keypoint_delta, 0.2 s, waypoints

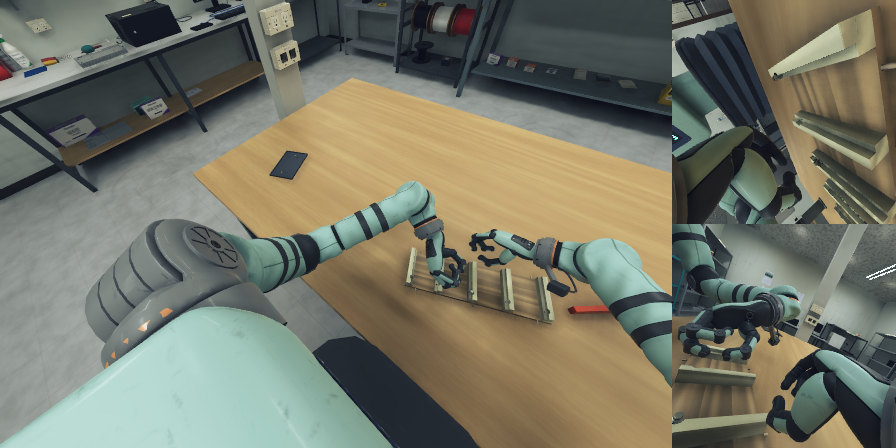R 286 534 273, -52 85 7, -47 -36 80, 4, tips 15 28 91, 15 52 92, 5 36 63. L 233 515 209, 83 39 -40, 48 -14 86, 4, tips 15 -28 90, 15 -51 92, 5 -36 62. Base. Head 43 48. Camera 582, -8 81 59, 99 10 0

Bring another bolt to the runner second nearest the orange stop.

R500500500502502496498498503t500499499i500500500m500500499 L478496504502512523511509528t500500500i500500500m500500499 B500500500
